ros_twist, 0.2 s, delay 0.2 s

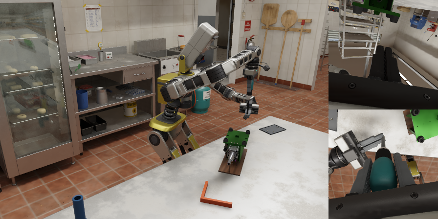R 426 28 330, 0 0 -100, -1 -100 0, 35. L 424 38 167, 16 -98 -9, 99 17 0, 2. Base. Camera 799 -1554 798, -47 81 -35, 86 51 -1

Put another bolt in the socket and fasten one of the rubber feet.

right_twist: {linear: {x: 0.000, y: 0.000, z: 0.006}, angular: {x: 0.00, y: 0.00, z: 0.00}}
right_gripper: {position: 0.025}
left_twist: {linear: {x: 0.000, y: 0.000, z: 0.000}, angular: {x: 0.00, y: 0.00, z: 0.00}}
left_gripper: {position: 0.003}
cmd_vel: {linear: {x: 0.000, y: 0.000}, angular: {z: 0.00}}
